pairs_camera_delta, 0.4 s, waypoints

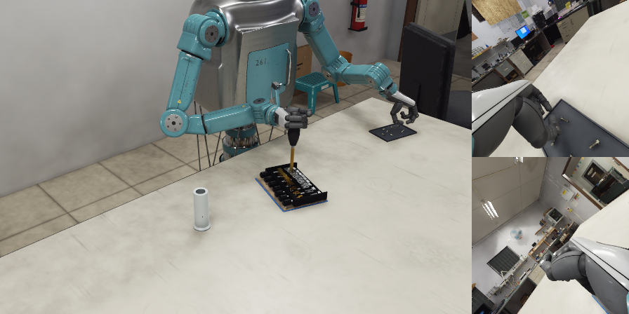R 232 -108 1484, 95 7 -31, -32 40 -86, 0, tips 36 63 102, 19 34 72, 5 33 71. L 622 -117 1885, 7 94 32, -98 13 -17, 2, tips 18 -34 107, 18 -60 108, 7 -44 74. Base. Camera 823, 0 -88 -48

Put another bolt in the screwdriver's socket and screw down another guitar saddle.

R: position x=-1 y=-4 z=-2 rotation rx=+0.0 ry=+0.3 rz=-0.5 thumb thumb_x=-2 thumb_y=+3 thumb_z=-1 index index_x=+2 index_y=+10 index_z=-15 middle middle_x=+0 middle_y=+11 middle_z=-14 | L: position x=+0 y=+0 z=-1 grip=+1 thumb thumb_x=+0 thumb_y=+0 thumb_z=+0 index index_x=+0 index_y=+0 index_z=+0 middle middle_x=+0 middle_y=+0 middle_z=-1 | base forward=+0 left=+0 turn_left=+0.0
